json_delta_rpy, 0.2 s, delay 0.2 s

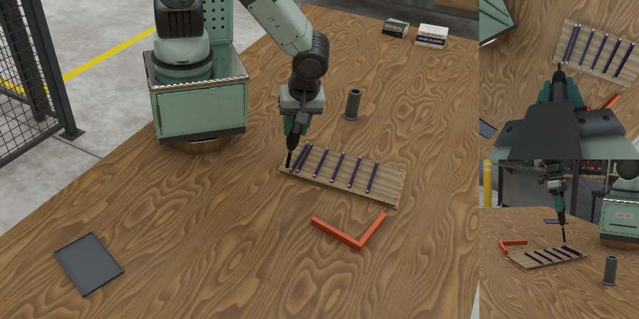R 269 195 183, -23 2 -97, 18 98 -2, 30. Camera 1068 -148 809, -74 19 -65, 24 97 1

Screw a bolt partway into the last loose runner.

{"arm": {"position": {"x": -14.3, "y": 4.4, "z": 1.5}, "rotation": {"roll": -1.6, "pitch": -4.6, "yaw": 0.5}, "grip": 0.00}}
